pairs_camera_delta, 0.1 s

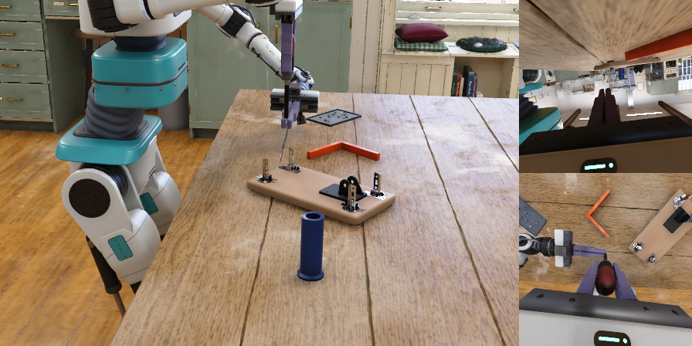R 70 -266 1720, -1 93 37, -19 36 -91, 33. L 70 -129 1787, -19 48 -85, 98 8 -17, 3. Base. Camera 619, 1 -93 -36

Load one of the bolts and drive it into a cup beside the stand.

R: position x=+0 y=+2 z=+1 rotation rx=-0.1 ry=+0.0 rz=+0.0 grip=-33 | L: position x=+0 y=-1 z=-1 rotation rx=-2.6 ry=-0.2 rz=+0.4 grip=+3 | base forward=+0 left=+0 turn_left=+0.0
